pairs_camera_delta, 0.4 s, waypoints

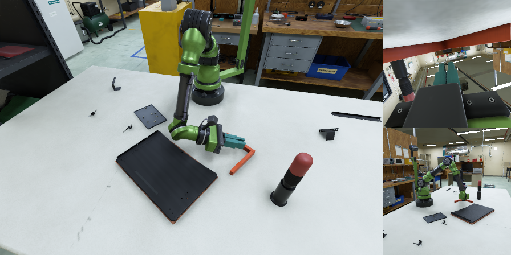R 169 54 637, 97 21 14, 4 -69 72, 7. Camera 542, -2 -73 -69

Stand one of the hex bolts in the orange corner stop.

position x=+15 y=+4 z=+4 rotation rx=+0.0 ry=-0.4 rz=-0.3 grip=+1
